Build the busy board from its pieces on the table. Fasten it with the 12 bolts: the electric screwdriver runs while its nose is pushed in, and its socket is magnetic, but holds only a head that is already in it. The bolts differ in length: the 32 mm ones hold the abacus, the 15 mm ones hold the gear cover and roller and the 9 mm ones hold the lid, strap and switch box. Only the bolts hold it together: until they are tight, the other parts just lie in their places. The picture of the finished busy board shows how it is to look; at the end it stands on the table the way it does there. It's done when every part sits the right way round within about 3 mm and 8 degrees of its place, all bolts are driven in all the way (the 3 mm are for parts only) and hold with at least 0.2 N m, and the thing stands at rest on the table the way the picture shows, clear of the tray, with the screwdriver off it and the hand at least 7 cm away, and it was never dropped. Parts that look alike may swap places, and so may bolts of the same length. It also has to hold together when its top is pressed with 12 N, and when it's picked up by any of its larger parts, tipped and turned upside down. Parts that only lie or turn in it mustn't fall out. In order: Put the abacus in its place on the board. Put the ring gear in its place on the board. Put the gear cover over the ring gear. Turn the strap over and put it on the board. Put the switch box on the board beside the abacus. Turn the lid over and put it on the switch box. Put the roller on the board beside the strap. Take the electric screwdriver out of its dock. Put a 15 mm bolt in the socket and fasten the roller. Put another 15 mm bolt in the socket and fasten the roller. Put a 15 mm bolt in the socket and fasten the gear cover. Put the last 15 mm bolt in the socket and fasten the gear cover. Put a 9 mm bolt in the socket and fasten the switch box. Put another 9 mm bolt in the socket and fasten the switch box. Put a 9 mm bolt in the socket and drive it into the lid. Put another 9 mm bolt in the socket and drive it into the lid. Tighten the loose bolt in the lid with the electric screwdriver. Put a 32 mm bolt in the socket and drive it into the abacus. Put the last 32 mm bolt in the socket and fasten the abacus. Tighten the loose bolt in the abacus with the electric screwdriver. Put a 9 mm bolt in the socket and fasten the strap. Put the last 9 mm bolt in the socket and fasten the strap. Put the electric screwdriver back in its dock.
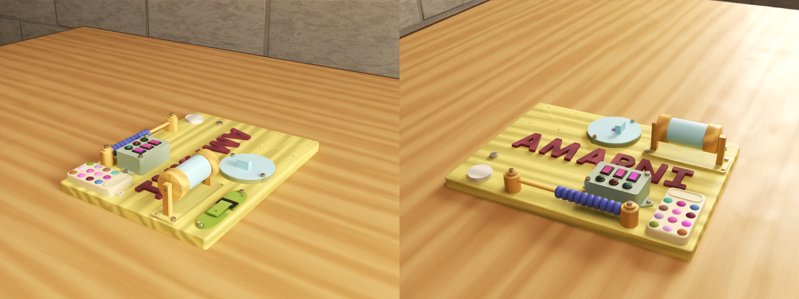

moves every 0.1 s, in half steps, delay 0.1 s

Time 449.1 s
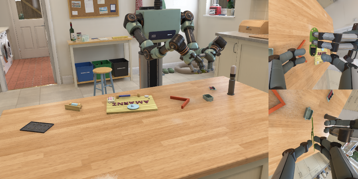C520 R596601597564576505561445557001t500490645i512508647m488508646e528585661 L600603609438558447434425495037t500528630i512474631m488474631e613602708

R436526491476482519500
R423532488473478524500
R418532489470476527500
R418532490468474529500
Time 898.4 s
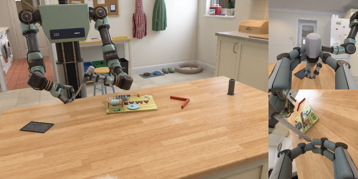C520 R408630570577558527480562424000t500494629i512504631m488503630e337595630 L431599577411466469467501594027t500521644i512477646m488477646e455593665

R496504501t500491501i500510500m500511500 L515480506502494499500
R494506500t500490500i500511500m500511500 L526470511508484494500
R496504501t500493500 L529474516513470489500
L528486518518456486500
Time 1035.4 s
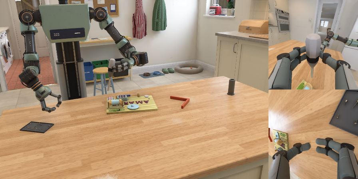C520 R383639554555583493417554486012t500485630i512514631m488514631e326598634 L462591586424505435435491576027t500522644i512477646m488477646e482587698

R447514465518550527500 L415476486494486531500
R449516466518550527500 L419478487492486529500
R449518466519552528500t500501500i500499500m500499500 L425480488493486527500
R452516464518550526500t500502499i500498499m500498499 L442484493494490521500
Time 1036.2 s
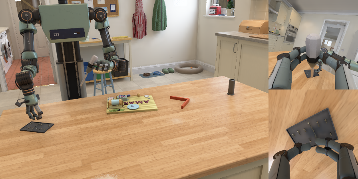C520 R360647539511599494423512563010t500486630i512513631m488513630e330592620 L437584581438477425430474566027t500522644i512477646m488477646e451599701

R468510481512532518500
R480504490506518510500
R492500498501506504500
hold
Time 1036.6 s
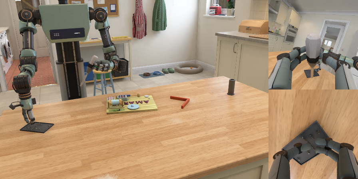C520 R354650535500600500437500577010t500486630i512513631m488513631e332587612 L437584581438477425430474566027t500522644i512477646m488477646e451599701

hold
hold
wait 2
R499496502
hold
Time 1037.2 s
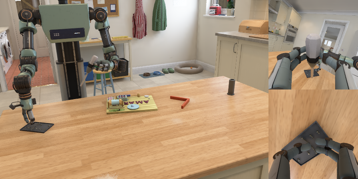C520 R354650535499600500436499577010t500486630i512513631m488513631e332587612 L437584581438477425430474566027t500522644i512477646m488477646e451599701

hold
hold
hold
hold
hold
hold
hold
hold
hold
hold
hold
hold
hold
Lt500470485
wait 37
R498502499500498500500i500499500
R497514495501492498500t500503498i500497499m500497499
R497522495501490498500t500506496i500494497m500495497
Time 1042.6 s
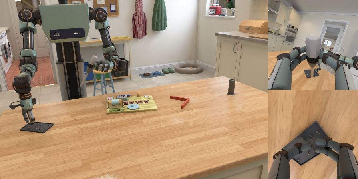C520 R354650535499600500436499577010t500486630i512513631m488513631e332587611 L437584581438477425430474566027t500522644i512477646m488477646e451599701

R497524497500492500500t500509495i500493496m500493496
R498516499498496499500t500506497m500495498
R499506502t500497503i500503502m500502502
Rm500504503
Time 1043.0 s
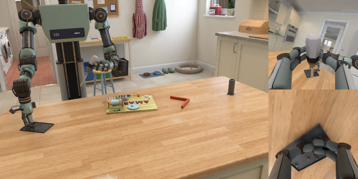C520 R353655534500600500432500573000t500494625i512506627m488507627e333586610 L437584581438477425430474566027t500522644i512477646m488477646e451599701

hold
hold
hold
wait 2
R499498502
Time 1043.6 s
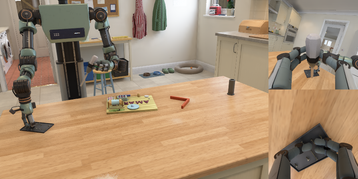C520 R353655534500600500432500573005t500489629i512511630m488511630e332586610 L437584581438477425430474566027t500522644i512477646m488477646e451599701

R499500502
R499502502
R499504502
R499506502
R499504502
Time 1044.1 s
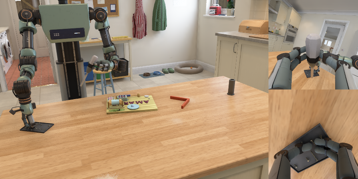C520 R353656534500600500432500573005t500489629i512511630m488511630e333586610 L437584581438477425430474566027t500522644i512477646m488477646e451599701

R499496504t500499501
hold
hold
hold
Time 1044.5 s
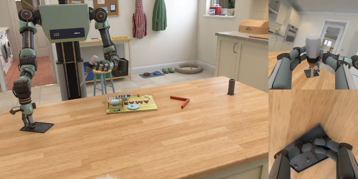C520 R353656534500600500432500573005t500488629i512511630m488511630e333586610 L437584581438477425430474566027t500522644i512477646m488477646e451599701

R499498502
hold
hold
Rt500501500
R499500502t500505500i500495500m500495500
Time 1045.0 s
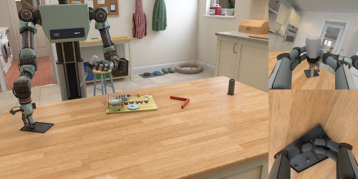C520 R353656534500600500432500573006t500488630i512511630m488511630e333586610 L437584581438477425430474566027t500522644i512477646m488477646e451599701

R499502502
Rt500504500
Rt500499500i500499500m500499500
Rt500501499i500499499m500499499
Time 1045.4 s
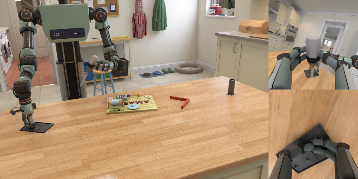C520 R354656534500600500432500573000t500493629i512506630m488506630e333586610 L437584581438477425430474566027t500522644i512477646m488477646e451599701

R498500501t500503498i500497499m500497499
Ri500497499m500497499
hold
Rt500501500i500499500m500499500
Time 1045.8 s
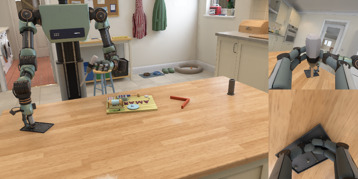C520 R353656534500600500432500573000t500494628i512505629m488504629e333586610 L437584581438477425430474566027t500522644i512477646m488477646e451599701

hold
hold
hold
hold
hold
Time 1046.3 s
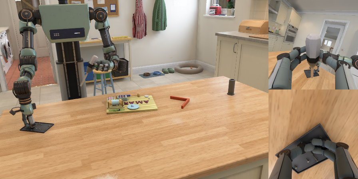C520 R353656534500600500432500573000t500494628i512505629m488504630e333586610 L437584581438477425430474566027t500522644i512477646m488477646e451599701

hold
hold
R499494502
R499490502
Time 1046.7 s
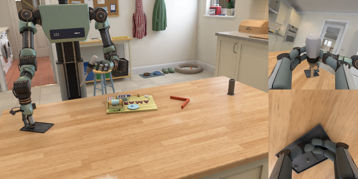C520 R353656534500600500432500573000t500494628i512505630m488504630e333586610 L437584581438477425430474566027t500522644i512477646m488477646e451599701

R499480502t500502499
R501472504498498499500
R511466511496488493500
R525466521493476488500
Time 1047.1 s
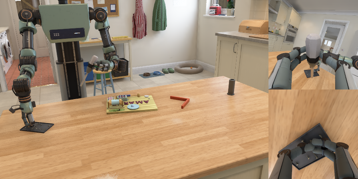C520 R354653534500600499431501573000t500495628i512505630m488504630e332587611 L437584581438477425430474566027t500522644i512477646m488477646e451599701

R538470529487464480500
R546476535484456475500
R550478538482452473500
R555476542482450473500
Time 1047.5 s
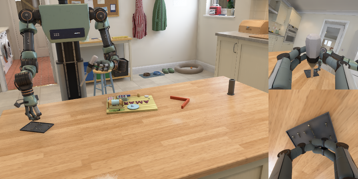C520 R361647539515599492417517553000t500495628i512505630m488504630e330592620 L437584581438477425430474567027t500522644i512477646m488477646e451599701

R553476543482450473500
R553476541482450473500
R551478541482450473500
R551480541482450473500
